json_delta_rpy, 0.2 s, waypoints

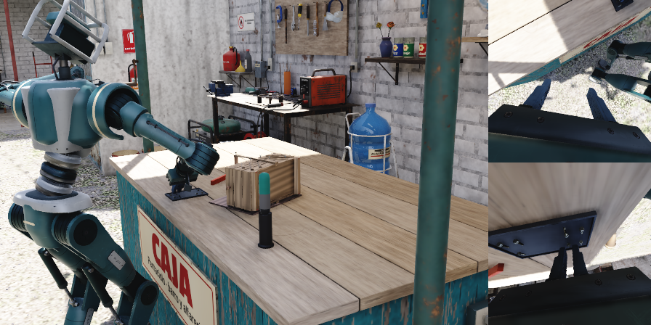R 377 -140 25, 26 61 -75, -92 39 1, 12. L 391 323 274, 11 -32 -94, -94 -34 0, 69. Base. Camera -1024 -1475 599, 79 56 -24, 57 -82 -3

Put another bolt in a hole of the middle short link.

{"right": {"position": {"x": -0.2, "y": -1.2, "z": -6.2}, "rotation": {"roll": 1.2, "pitch": -0.7, "yaw": -0.2}}, "left": {"position": {"x": 0.1, "y": 0.1, "z": -0.1}}, "base": {"forward": 0.1, "left": 0.1, "turn_left": 0.0}}
